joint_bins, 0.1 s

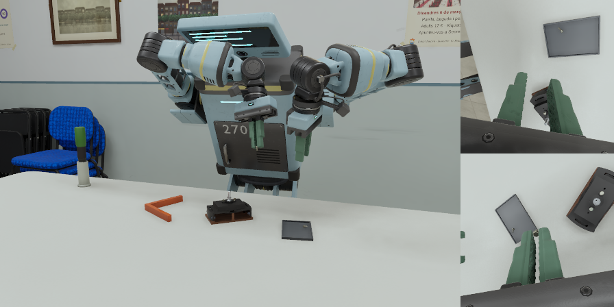R joints 148 0 -99 102 -89 71 117, 437 116 218, 36 16 -92, -18 -95 -24, 6. L joints -33 134 68 99 123 -92 -56, 468 242 205, -29 -8 -95, 93 -25 -26, 24. Torso joints 352. Base. Camera 1408 363 397, -93 -31 -20, -32 95 0

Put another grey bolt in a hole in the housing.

125 126 124 124 136 134 152 8 128 135 117 132 119 133 159 56 128 128 128 128
